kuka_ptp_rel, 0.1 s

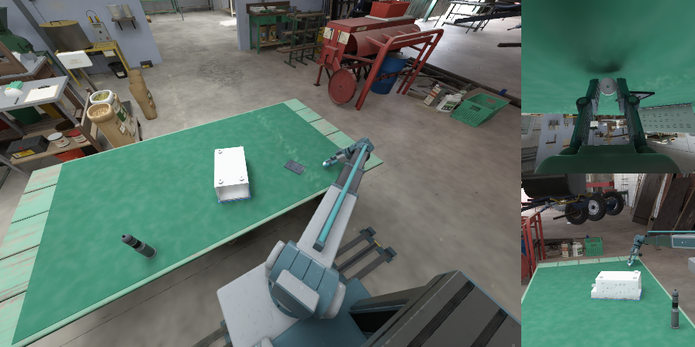R joints 64 83 143 142 35 -92 75, 481 -575 34, 45 38 -80, -64 77 0, 25. Torso joints 580. Base. Head -28 50. Camera 23 133 806, 57 -31 -76, -47 -88 0

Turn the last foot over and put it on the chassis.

PTP_REL {A1 0.86, A2 -0.94, A3 2.7, A4 2.7, A5 3.57, A6 -1.11, A7 -0.98}
GRIP(18.8)
